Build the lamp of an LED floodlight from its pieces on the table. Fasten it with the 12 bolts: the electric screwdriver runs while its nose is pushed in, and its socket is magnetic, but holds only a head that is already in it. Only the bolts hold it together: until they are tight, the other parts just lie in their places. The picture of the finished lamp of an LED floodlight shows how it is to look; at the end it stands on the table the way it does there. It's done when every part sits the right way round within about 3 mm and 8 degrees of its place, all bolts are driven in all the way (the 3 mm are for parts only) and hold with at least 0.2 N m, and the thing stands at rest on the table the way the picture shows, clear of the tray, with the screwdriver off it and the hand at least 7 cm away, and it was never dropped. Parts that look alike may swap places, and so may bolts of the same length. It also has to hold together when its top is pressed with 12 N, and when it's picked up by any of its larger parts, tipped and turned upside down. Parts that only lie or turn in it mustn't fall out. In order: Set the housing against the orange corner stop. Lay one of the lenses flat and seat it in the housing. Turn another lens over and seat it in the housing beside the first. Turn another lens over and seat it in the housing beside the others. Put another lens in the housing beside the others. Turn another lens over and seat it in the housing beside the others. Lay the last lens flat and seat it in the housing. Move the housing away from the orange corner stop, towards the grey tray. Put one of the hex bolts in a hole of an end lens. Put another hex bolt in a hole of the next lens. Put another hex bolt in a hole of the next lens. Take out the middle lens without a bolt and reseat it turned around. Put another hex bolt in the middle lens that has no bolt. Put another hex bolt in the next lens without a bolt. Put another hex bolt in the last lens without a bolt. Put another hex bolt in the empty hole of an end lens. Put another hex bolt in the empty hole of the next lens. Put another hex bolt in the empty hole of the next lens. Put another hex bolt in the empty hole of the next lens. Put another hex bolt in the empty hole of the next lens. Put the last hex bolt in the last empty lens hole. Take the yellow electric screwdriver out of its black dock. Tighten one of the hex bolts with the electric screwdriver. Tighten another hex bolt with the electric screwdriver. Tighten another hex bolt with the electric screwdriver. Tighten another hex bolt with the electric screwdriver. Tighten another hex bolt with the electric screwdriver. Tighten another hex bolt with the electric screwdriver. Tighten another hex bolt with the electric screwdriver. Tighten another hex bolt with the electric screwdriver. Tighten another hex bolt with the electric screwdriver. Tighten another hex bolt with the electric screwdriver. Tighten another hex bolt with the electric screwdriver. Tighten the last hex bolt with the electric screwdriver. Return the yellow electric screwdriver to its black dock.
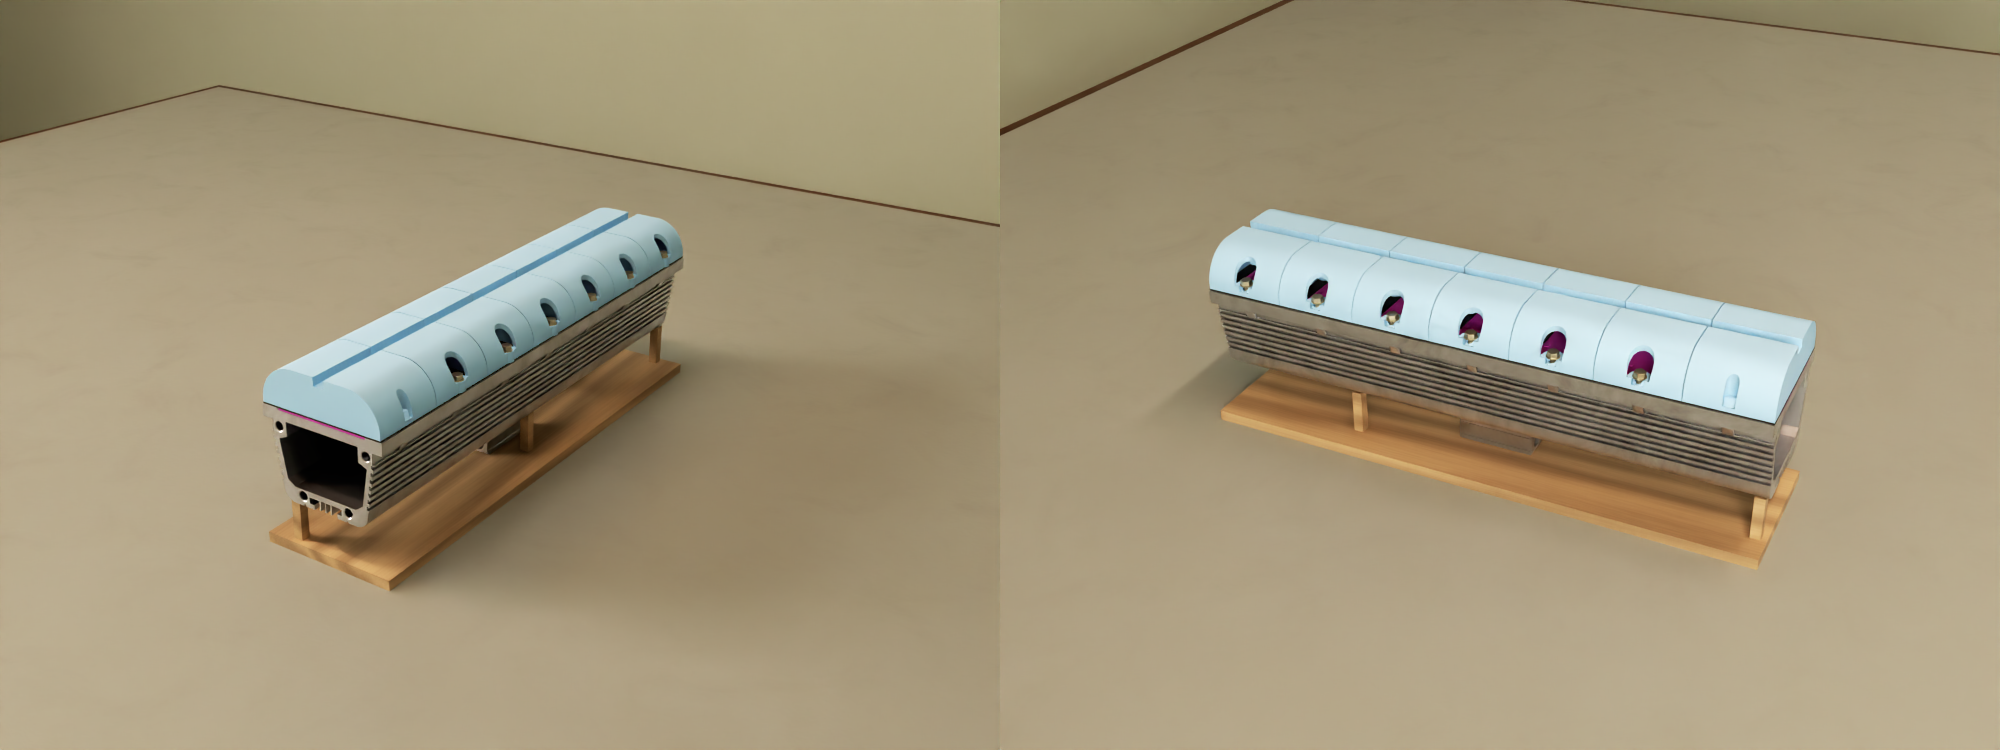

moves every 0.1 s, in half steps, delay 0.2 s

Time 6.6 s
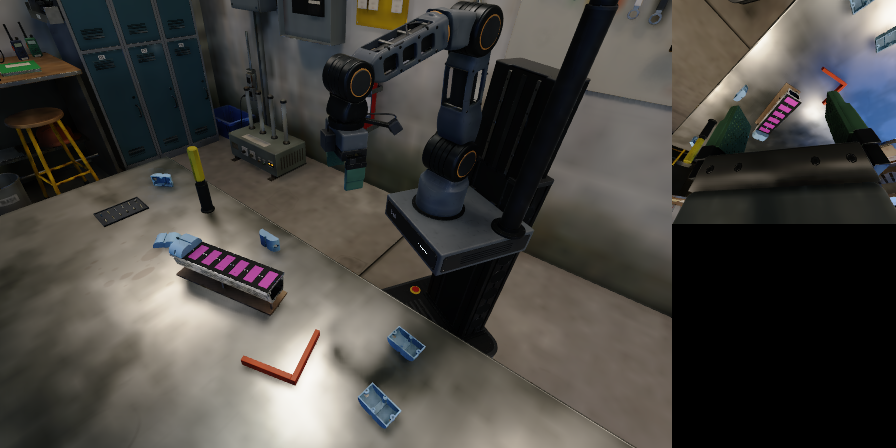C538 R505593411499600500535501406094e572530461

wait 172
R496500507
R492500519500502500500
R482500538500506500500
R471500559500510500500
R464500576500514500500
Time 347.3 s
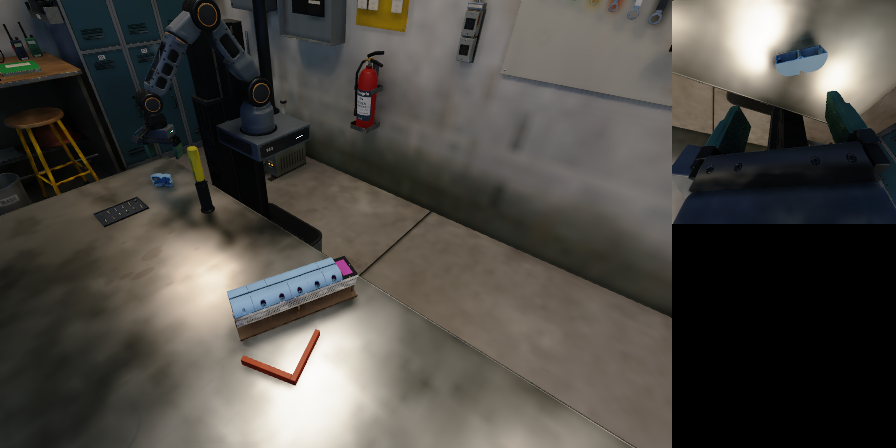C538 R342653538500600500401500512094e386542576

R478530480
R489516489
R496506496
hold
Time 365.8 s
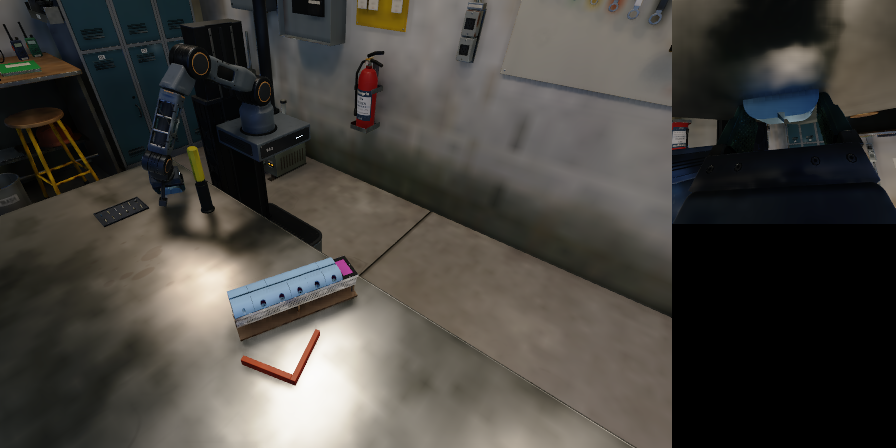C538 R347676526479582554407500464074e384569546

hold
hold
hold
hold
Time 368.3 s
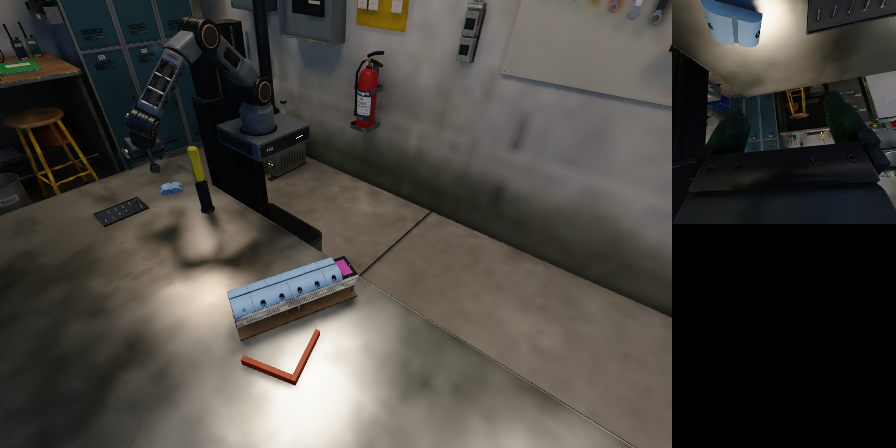C538 R336639514454582535438499421094e393551558

R480462476500462500500
R482468478500464500500
R482470478500464502500
R484474481500462502500
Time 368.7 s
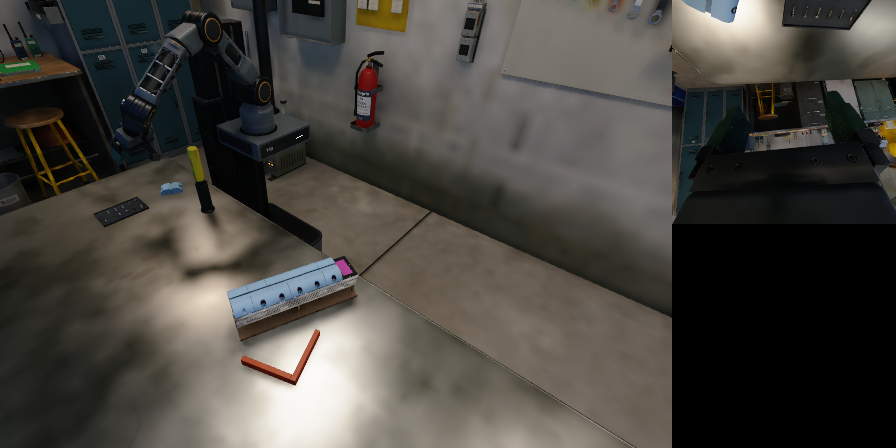C538 R331630509447582521463500407094e394547562

R486476483500462500500
R488480485500462500500
R488482485500464500500
R491486489500464500500
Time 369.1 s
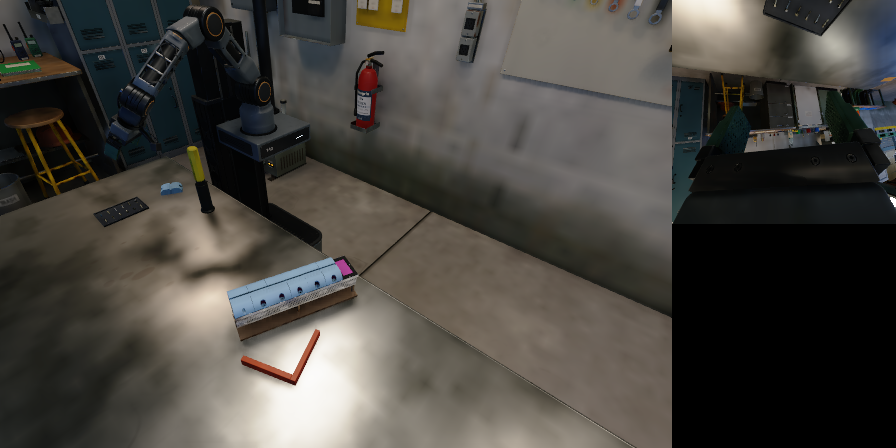C538 R328625505442581505492500400094e395544566

R493486491498462500500
R495490492500462500500
R495492494500464500500
R498498496500464500500
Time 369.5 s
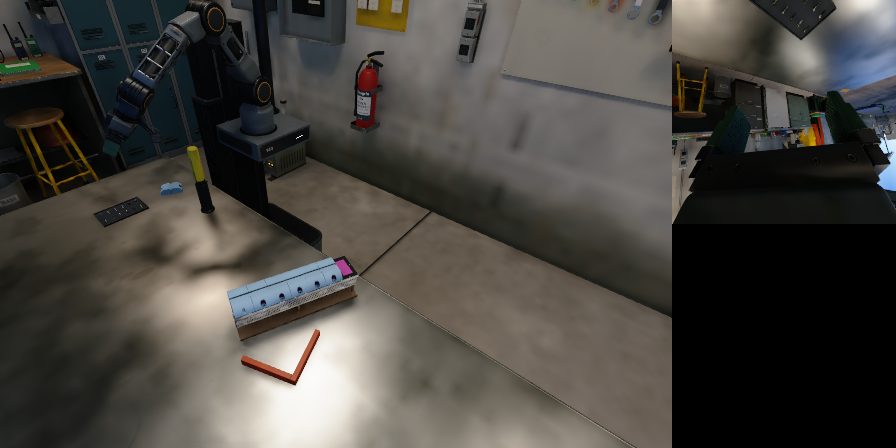C538 R327622502443581488521500402094e396541570

R502500500500464500500
R502502502500462500500
R504504504500462500500
R507508507500464500500
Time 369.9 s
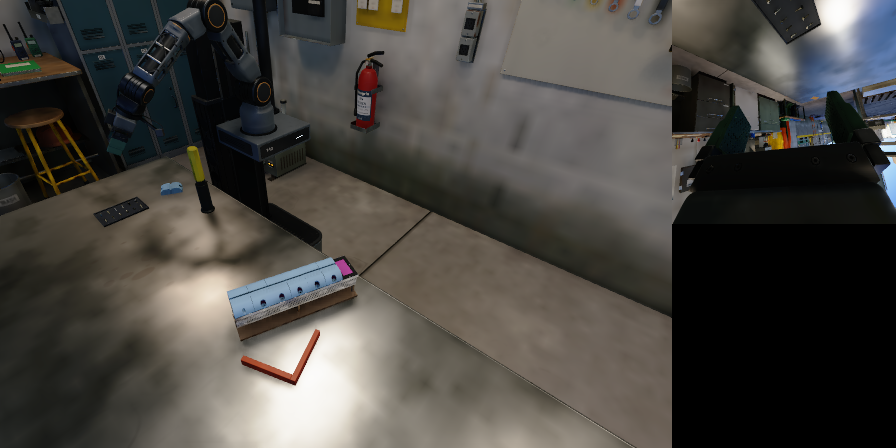C538 R326622502449581473548501412094e396539574

R507510507500462500500
R509514509500462498500
R513518513500462500500
R514520515500462500500
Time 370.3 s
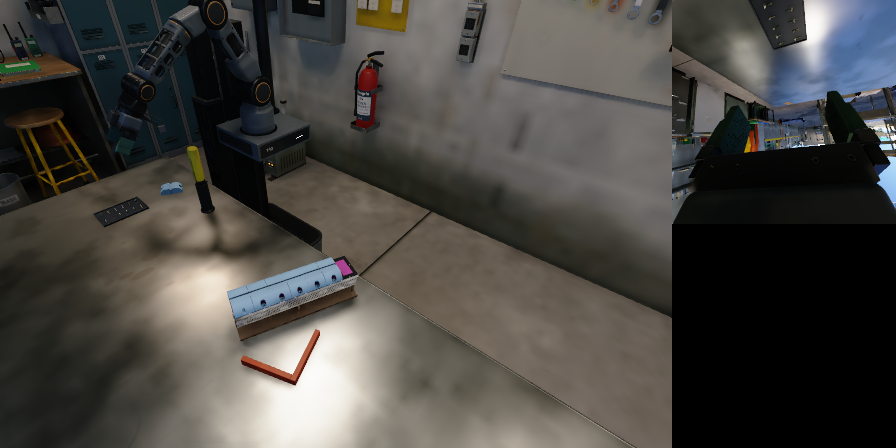C538 R328625504459582460570500429094e395538578

R514520515500464500500
R516524515500464500500
R520528518500462500500
R522532520500462500500
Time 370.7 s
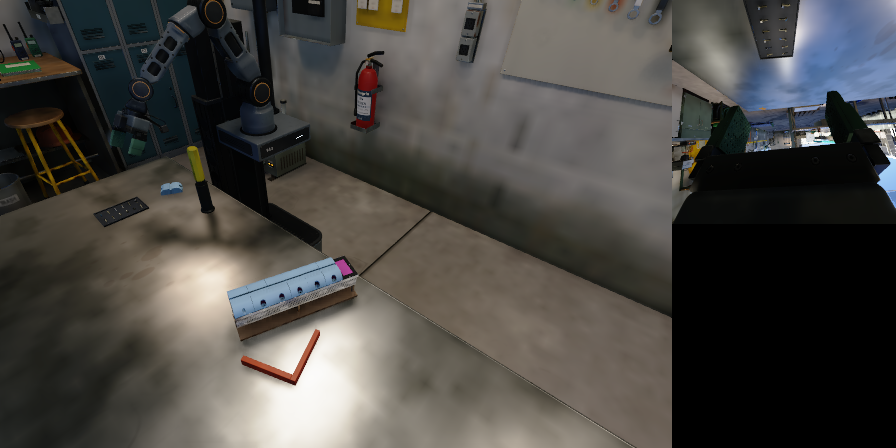C538 R331629507471582450587501451094e394538580

R520536522500462500500
R522538522500462500500
R524544524500462500500
R525552526500462500500
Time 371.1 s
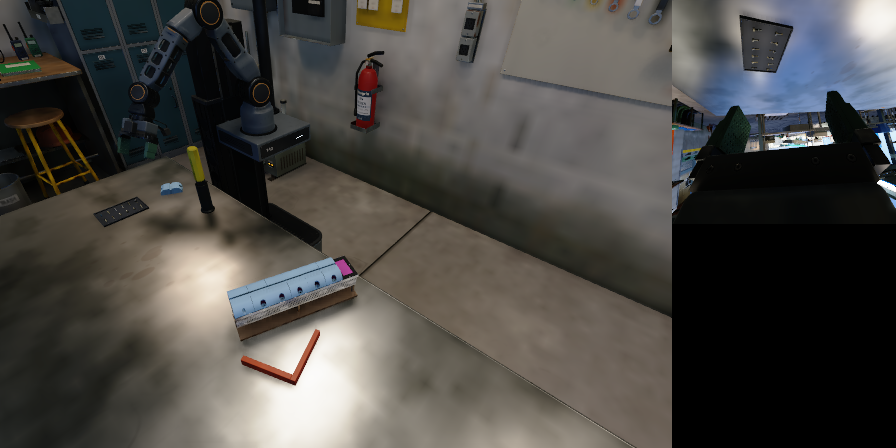C538 R336637512487582444597500478094e390539580

R525560528500460500500
R525566528500462500500
R527574527500462500500
R527580529500462500500
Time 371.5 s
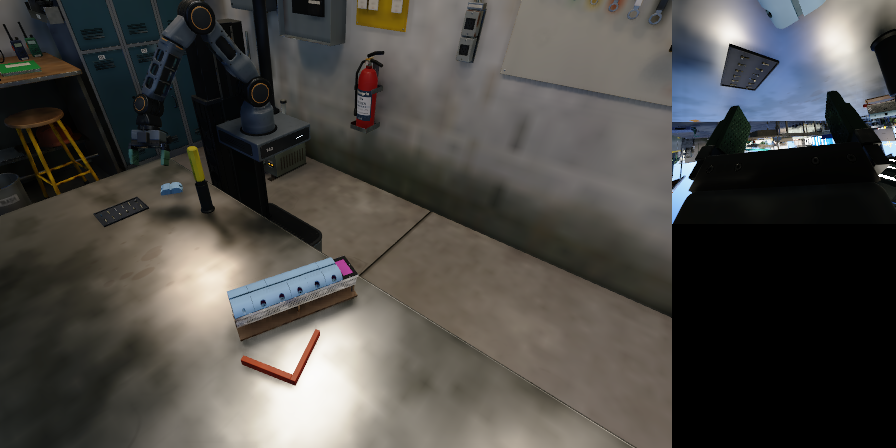C538 R341650518503582443600500507094e383543578

R525578528500464500500
R520568524500472500500
R514560517500482500500
R505546508
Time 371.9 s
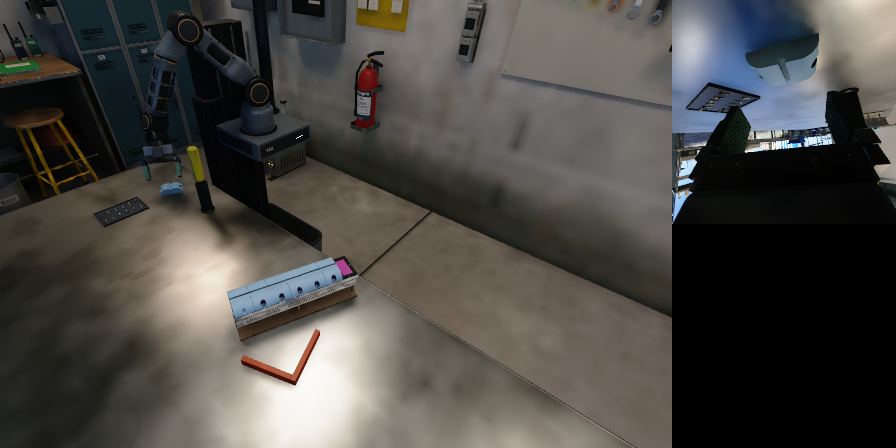C538 R347667524518582445595500532094e372552574

R500534502
R500518502
R500506500
hold
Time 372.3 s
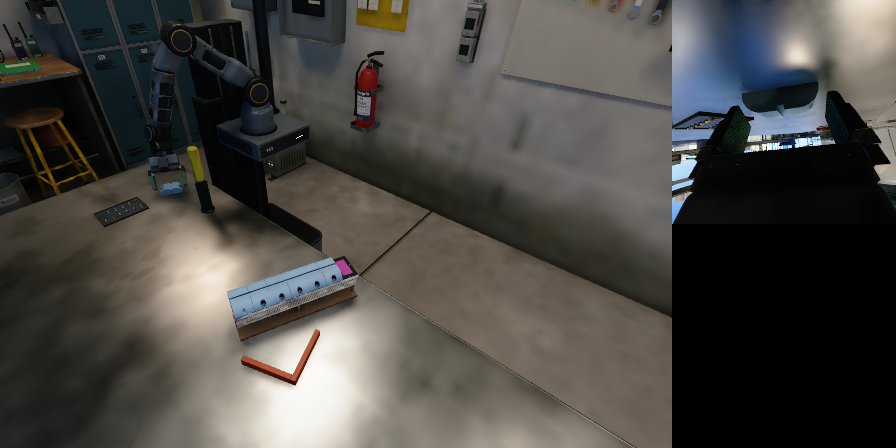C538 R347675525520582446593500535094e368558572

hold
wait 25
R500502502
R498504502500502502466
R498504502
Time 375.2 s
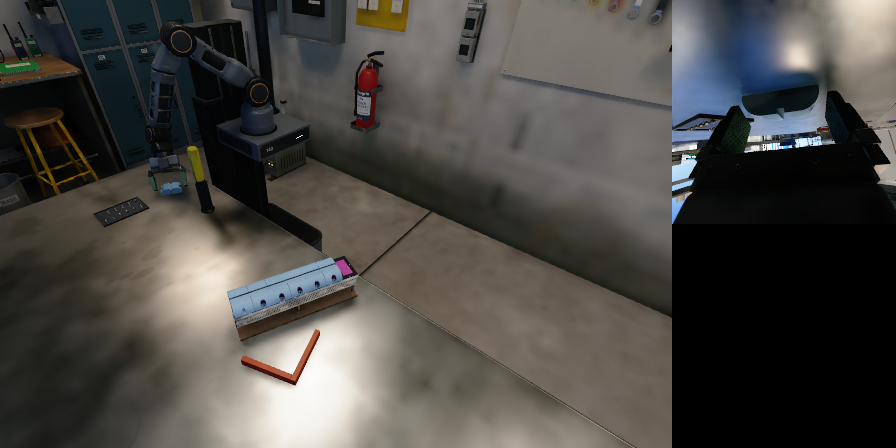C538 R347675525520582446594500535094e368558572

hold
hold
hold
hold
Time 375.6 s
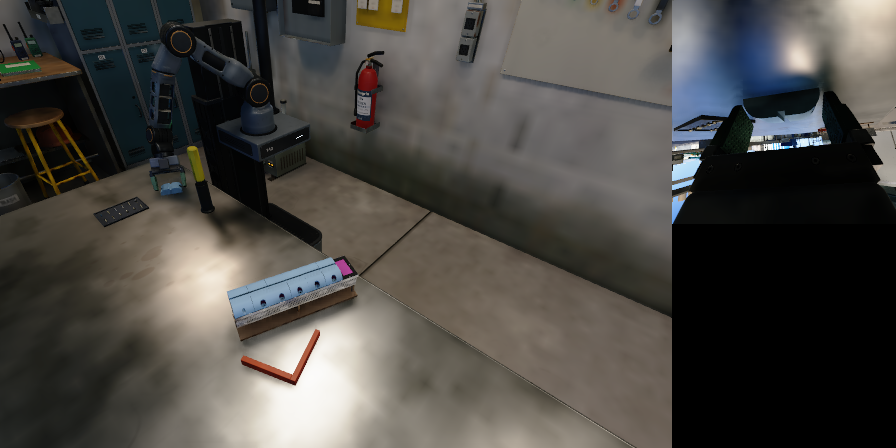C538 R347676525519582446594501534078e368558572

hold
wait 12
R502492500502500500500
R506480501502502500500
R524472502508508501500
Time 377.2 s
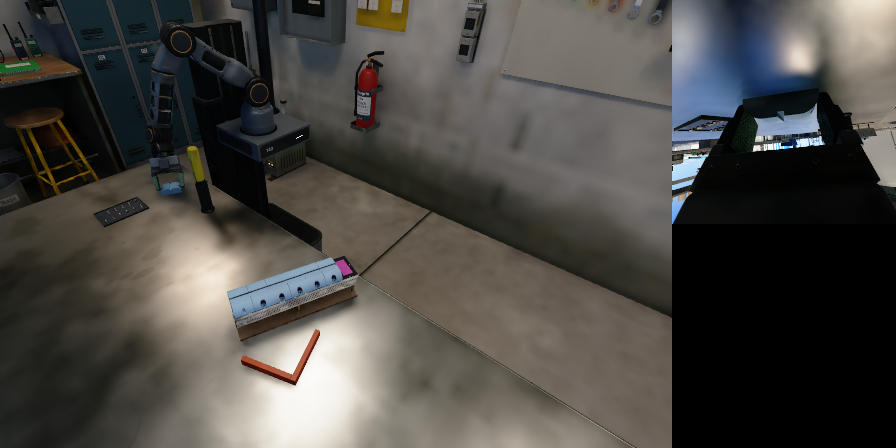C538 R347676525519582446594501534075e368557572

R551468503517514504500
R573464505523518506500
R583462508527520505500
R579468508527520505500
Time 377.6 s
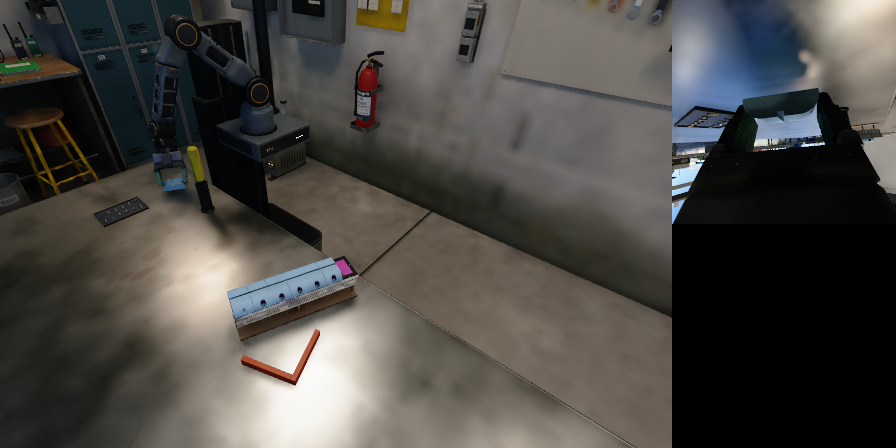C538 R355669526513587452596500527075e380548572

R567474505522518504500
R559478504520518502500
R555480505520518500500
R553480505518518500500
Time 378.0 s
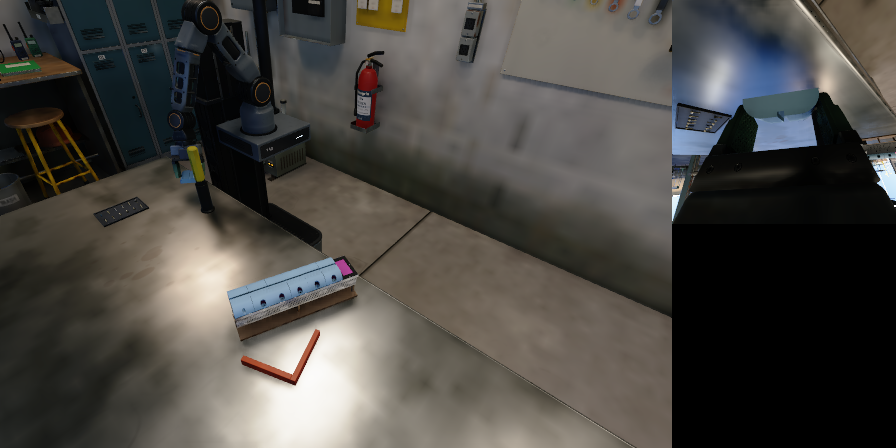C538 R371662527504595468599500512075e395539574

R551478505518518500500
R559476502520522498500
R564472500522528498500
R568468493522532498500
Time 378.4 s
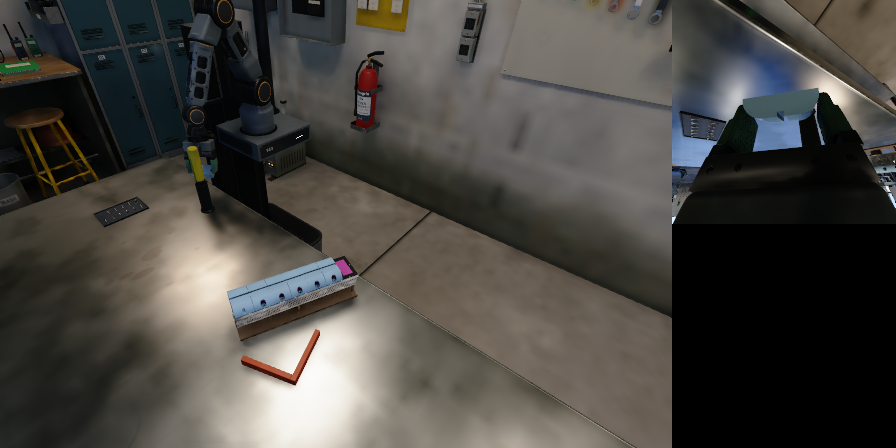C538 R383658528499598481600500499075e405536577

R569468487518532496500
R570470473514534497500
R570470461508538497500
R569472445502538498500
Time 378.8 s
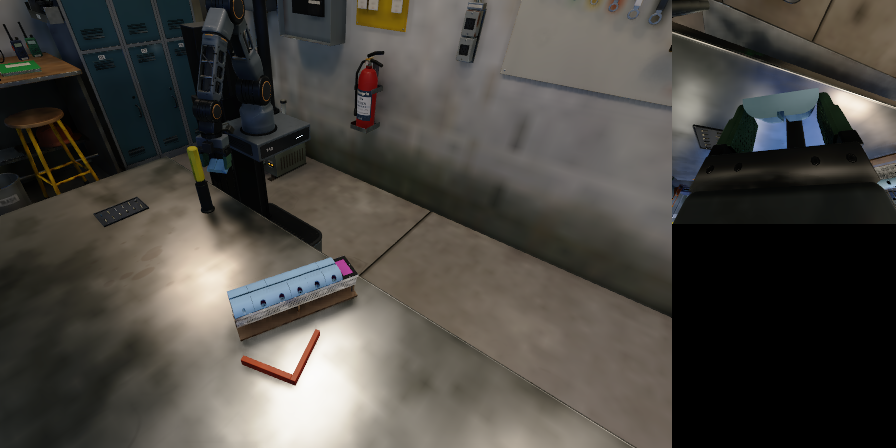C538 R398651526498600496597501475075e413534578

R568472433496538500500
R565476423490534505500
R562482417487532507500
R562486413483530510500
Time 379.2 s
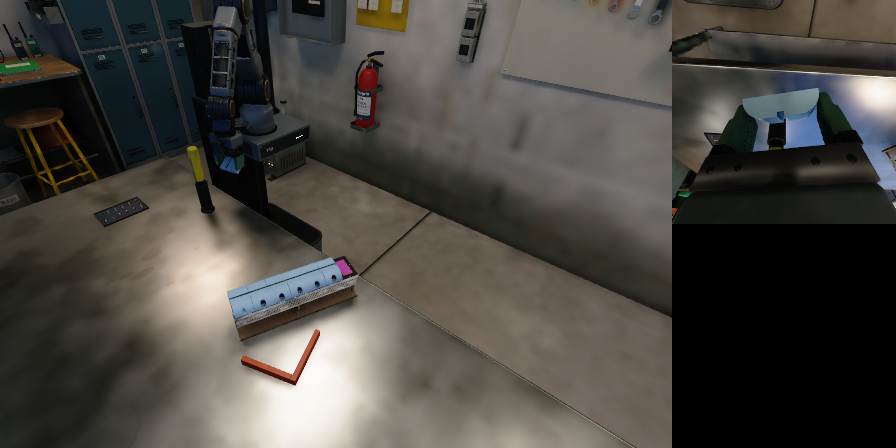C538 R413644513496600496586502449075e418535574

R560488414481528512500
R558488414481526514500
R558490412481526516500
R558494414482524518500
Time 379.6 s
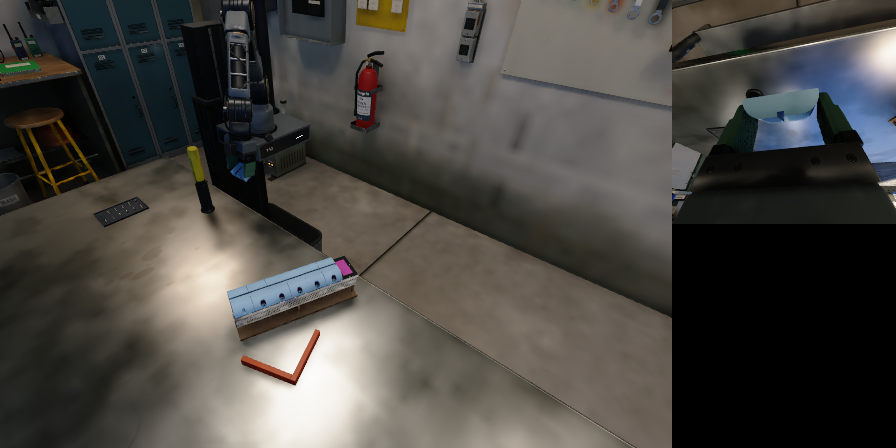C538 R427641495485598486573501432075e425540566

R558498414484522520500
R558500416484522520500
R558500418484522522500
R556500420484520522500
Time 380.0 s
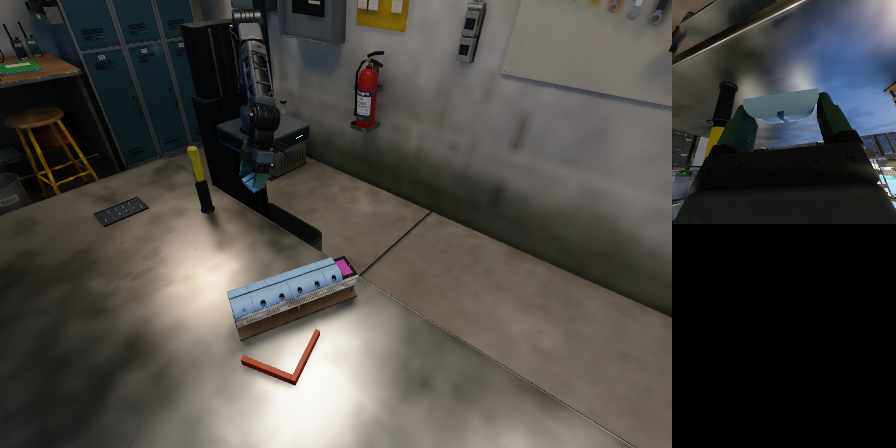C538 R440640476468592478559501419075e435551554

R555502424486518520500
R540504442489514515500
R527502465493508511500
R512500483
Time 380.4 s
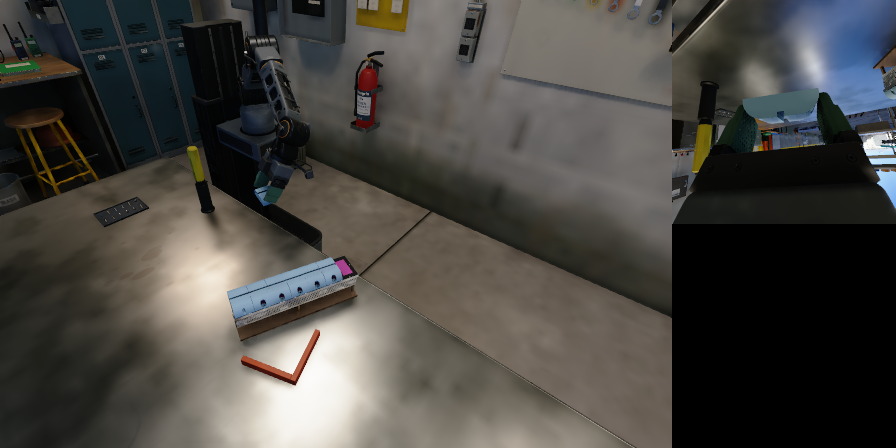C538 R452639459451584475546500411075e446568543

hold
hold
hold
hold
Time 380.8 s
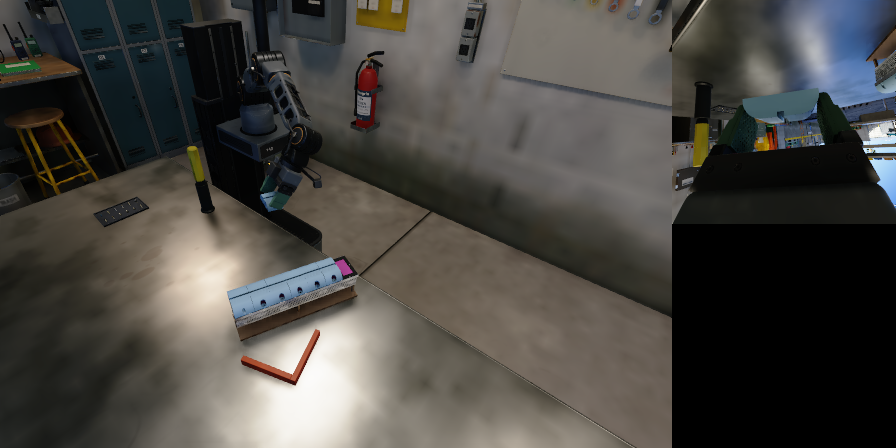C538 R454640456448581474544500410075e447571542

hold
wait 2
B503500500
B512500500
B524500500
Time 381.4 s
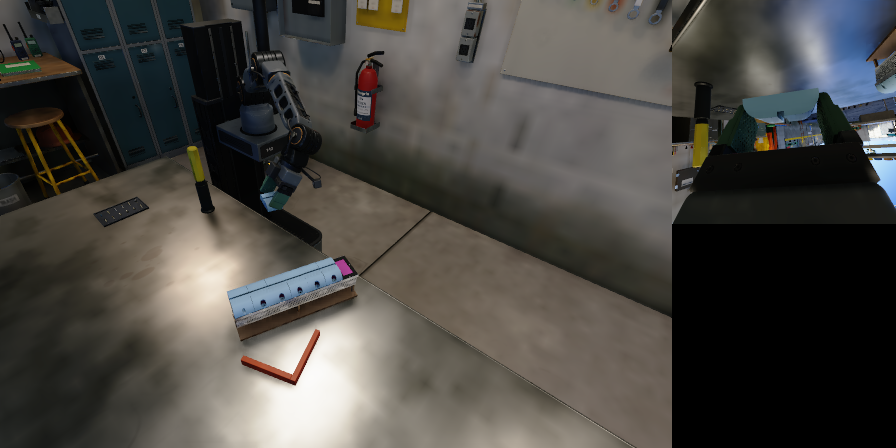C538 R454639456448582474544500410075e448571541

B535500500
B545500500
B553500500
B559500500
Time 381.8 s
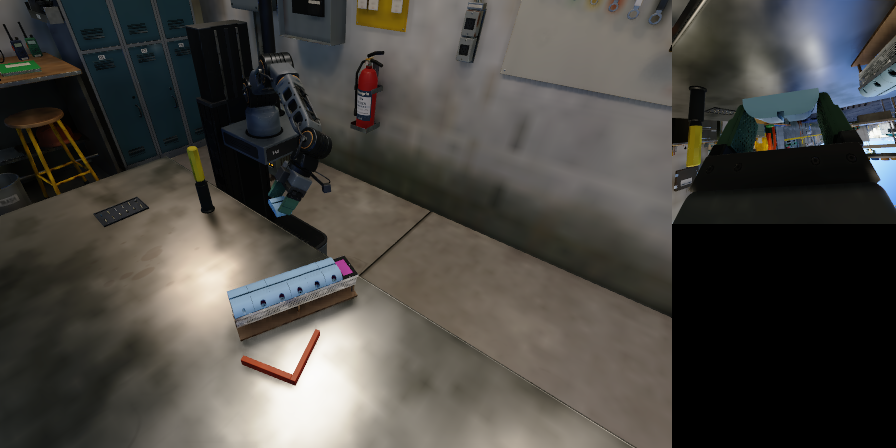C538 R465639446448582474544500410075e458571532

B563500500
B565500499
B563500499
B559500500
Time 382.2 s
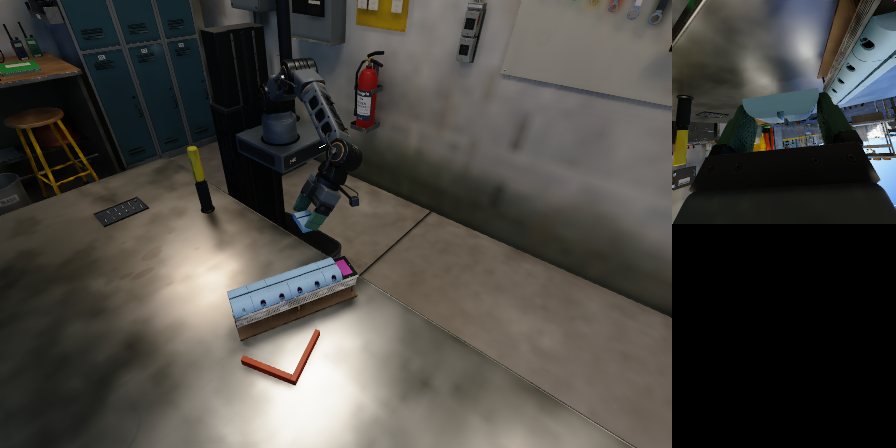C538 R486640428448582474544500410075e479571514

B554500500
B546500500
B537500500
B527500500
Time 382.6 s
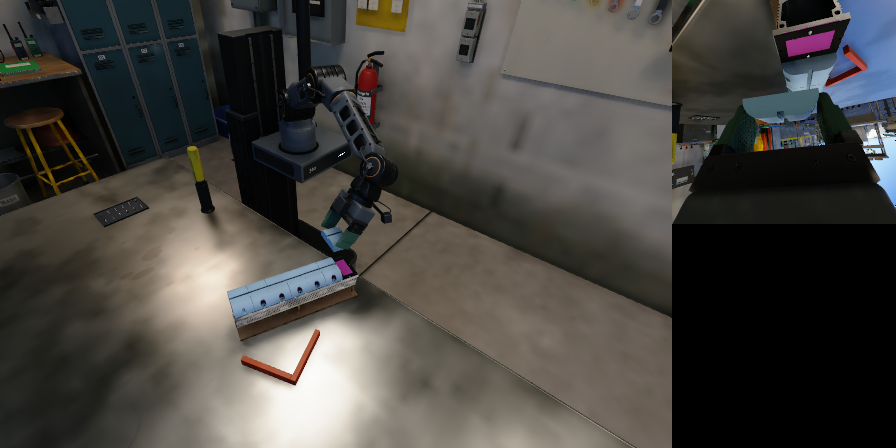C538 R504640412448582474544500410075e497571498

B515500500
hold
hold
hold
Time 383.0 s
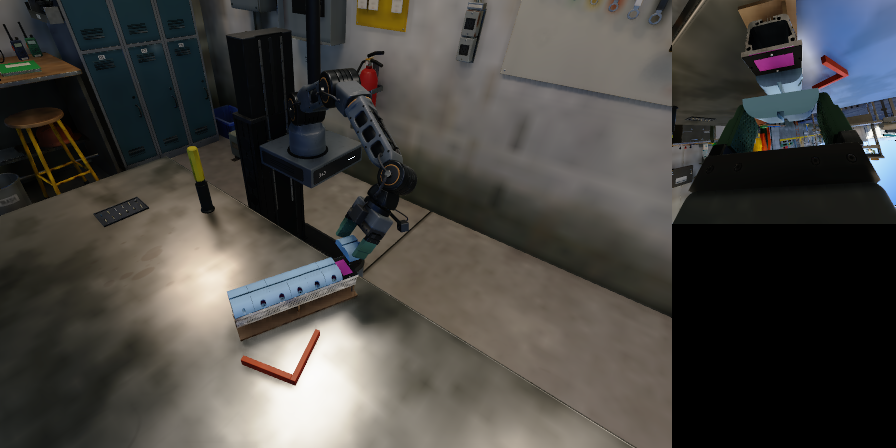C538 R510640407448582474544500410075e503571493

hold
hold
hold
hold
hold
